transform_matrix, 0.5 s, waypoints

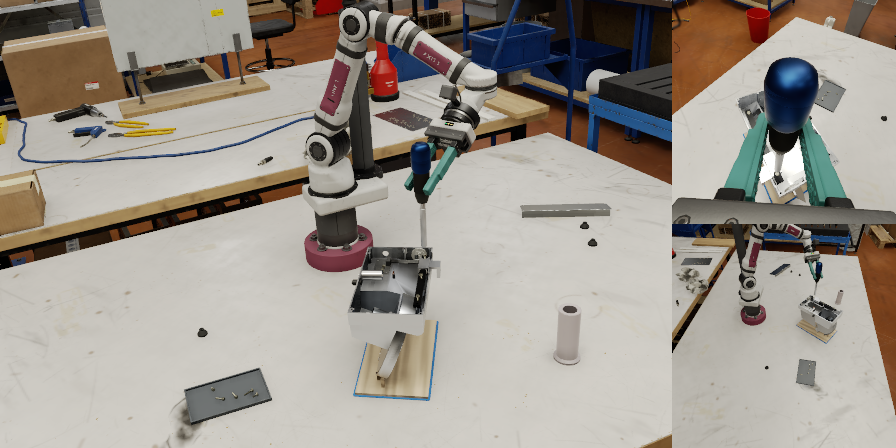R 394 31 327, 38 -76 -53, -90 -44 0, 30. Camera 1382 -471 818, -85 29 -45, 37 92 -10
matrix: 0.236 -0.896 0.377 0.394 -0.471 -0.445 -0.762 0.031 0.850 0.002 -0.527 0.327; gripper: 0.030

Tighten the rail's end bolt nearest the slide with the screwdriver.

matrix: 0.237 -0.895 0.378 0.394 -0.472 -0.446 -0.760 0.031 0.849 0.002 -0.528 0.307; gripper: 0.000
